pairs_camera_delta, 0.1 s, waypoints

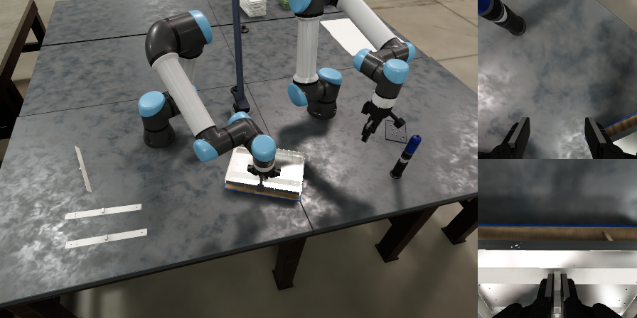R 98 65 1252, 7 37 93, -98 -14 13, 7. L 502 -100 1228, -1 67 74, -66 55 -51, 60. Camera 1076, 0 -67 -74

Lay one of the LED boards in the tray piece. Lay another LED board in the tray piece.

R: position x=+0 y=+9 z=+9 rotation rx=-0.3 ry=-0.1 rz=+0.3 grip=-7 | L: position x=+0 y=+0 z=+0 rotation rx=-0.2 ry=+0.2 rz=+0.3
